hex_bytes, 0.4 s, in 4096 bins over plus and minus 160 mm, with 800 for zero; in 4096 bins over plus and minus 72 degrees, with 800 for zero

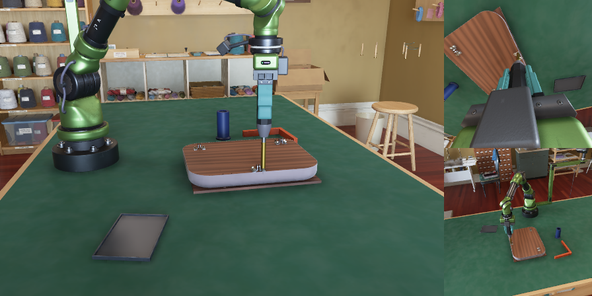R 89 198 844, 0 100 0, -9 0 -100, 32. Camera 375, 0 32 95, 100 1 0

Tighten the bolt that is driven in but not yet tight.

7FF80381A800800800FD2
